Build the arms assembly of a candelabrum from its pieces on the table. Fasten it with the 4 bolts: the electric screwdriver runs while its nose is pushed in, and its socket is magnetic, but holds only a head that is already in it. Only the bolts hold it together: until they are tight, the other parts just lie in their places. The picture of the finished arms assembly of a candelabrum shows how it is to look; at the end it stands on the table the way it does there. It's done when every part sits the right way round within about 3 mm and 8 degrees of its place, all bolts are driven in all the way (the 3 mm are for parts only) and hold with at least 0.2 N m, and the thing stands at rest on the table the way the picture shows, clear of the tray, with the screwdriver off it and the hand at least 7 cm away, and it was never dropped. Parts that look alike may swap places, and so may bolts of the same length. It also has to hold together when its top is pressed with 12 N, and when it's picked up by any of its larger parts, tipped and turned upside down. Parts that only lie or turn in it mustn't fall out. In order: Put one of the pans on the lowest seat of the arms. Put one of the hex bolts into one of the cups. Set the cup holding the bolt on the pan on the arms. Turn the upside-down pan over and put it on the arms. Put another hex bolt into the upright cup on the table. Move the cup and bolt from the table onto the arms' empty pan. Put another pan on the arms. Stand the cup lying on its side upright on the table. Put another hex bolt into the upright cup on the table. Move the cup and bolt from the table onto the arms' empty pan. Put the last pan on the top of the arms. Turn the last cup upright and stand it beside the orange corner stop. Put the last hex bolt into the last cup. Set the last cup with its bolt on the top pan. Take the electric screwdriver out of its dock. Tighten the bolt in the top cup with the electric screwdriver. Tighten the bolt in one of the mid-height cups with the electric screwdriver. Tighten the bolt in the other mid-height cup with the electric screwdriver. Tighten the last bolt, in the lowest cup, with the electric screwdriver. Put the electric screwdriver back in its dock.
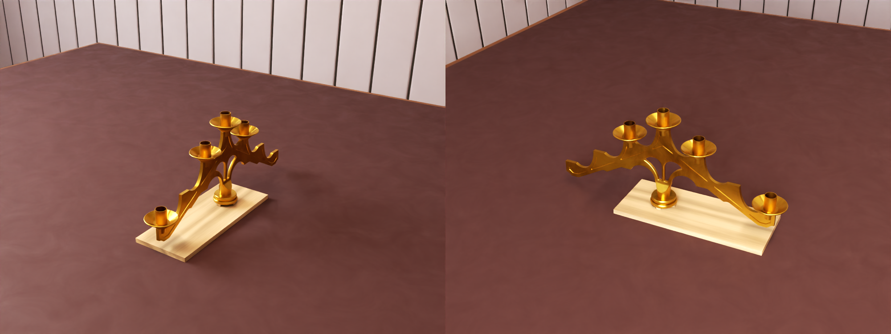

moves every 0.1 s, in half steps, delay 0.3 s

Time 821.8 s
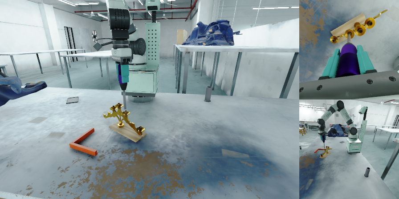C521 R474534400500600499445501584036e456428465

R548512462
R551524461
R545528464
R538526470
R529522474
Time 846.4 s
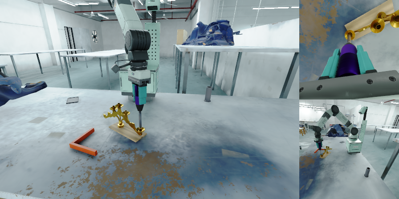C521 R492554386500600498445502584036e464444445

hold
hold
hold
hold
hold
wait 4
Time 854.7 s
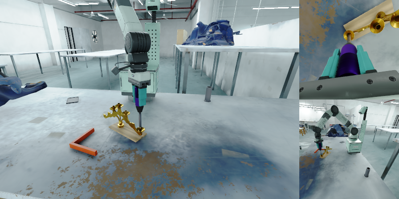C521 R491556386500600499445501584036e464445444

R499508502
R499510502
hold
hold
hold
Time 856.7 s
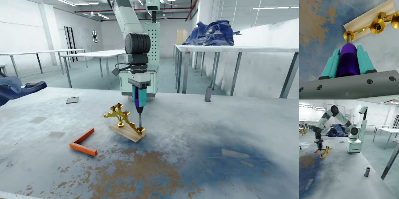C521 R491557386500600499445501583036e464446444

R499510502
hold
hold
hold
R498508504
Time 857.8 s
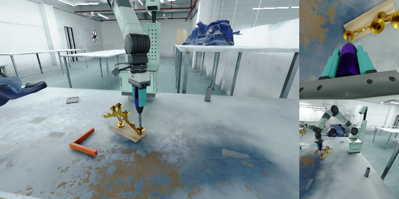C521 R491557387501600499445501584036e464445444

hold
hold
hold
hold
hold
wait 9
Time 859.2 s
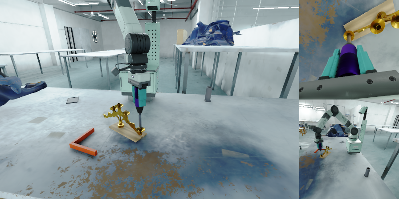C521 R491557387501600499445501584036e464445444

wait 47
R499510502502498501500
R500510500502492501500
R500510500502488501500
R500510500
hold
hold
hold
hold
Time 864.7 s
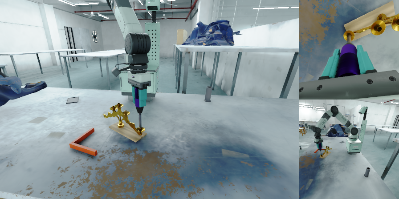C521 R491557386500600500441500581036e464446443

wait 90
R499506502
R497474501
R495432502
R496420500
R498438499
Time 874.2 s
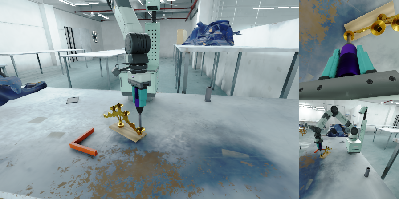C521 R491555386500600500441500581036e463445444

R501458498
R500474500
R500486500
hold
hold
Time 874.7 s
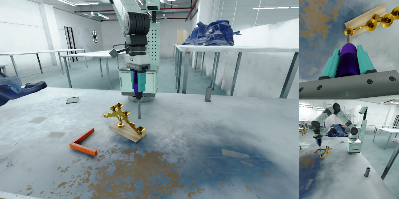C521 R491540386500600500441500581036e463438450

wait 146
R500490500
R501478503
R506468505
R515462510
R529464523
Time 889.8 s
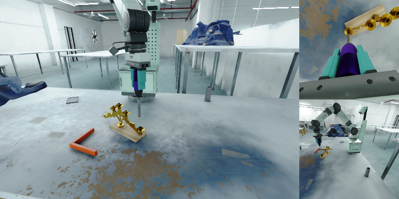C521 R491538387500600500441500581036e463437451

R545468536
R558472549
R565474557
R571474563
R574472566
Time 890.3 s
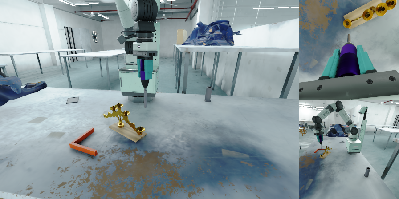C521 R501529395500600500441500581036e467431458

R574470566
R571470567
R574472571
R571476572
R571480572
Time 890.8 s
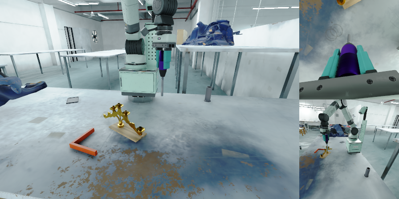C521 R521521413500600499441500581036e476423469

R569484568
R572486570
R572490570
R575492569
R578496568
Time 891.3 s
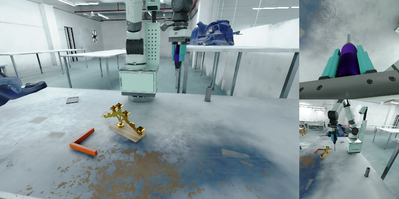C521 R540517432500600499441500581036e484419478

R579500566
R580504569
R580506569
R580508567
R580512569
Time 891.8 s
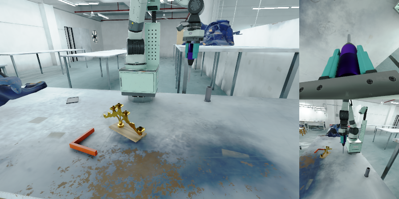C521 R562517451500600499441500581036e495420478

R574516571
R571518572
R574518571
R575520569
R573522568
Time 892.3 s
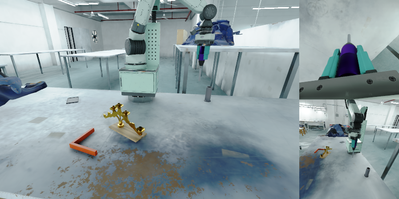C521 R583521470500600499441500581036e510426477

R565522566
R558520563
R550516552
R543510539
R532508530
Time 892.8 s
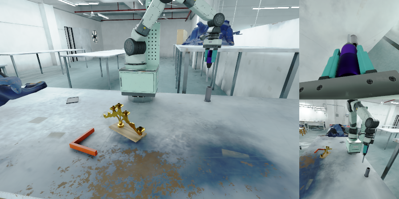C521 R602527489499600499441500581036e528434480

R522508527
R515514519
R510522512
R503518504
hold
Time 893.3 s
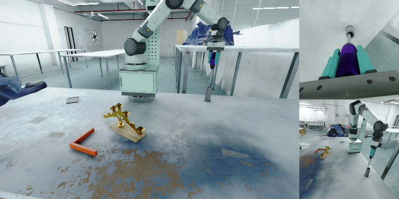C521 R610531498500600499441500581036e537440483

R500498500
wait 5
R500504500
R500516500
R500530500
R499540502
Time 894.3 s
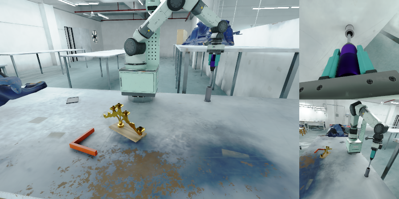C521 R610533498500600499441500581036e538441483

R499548502
R500558500
R500560500
R500558500
R499552502
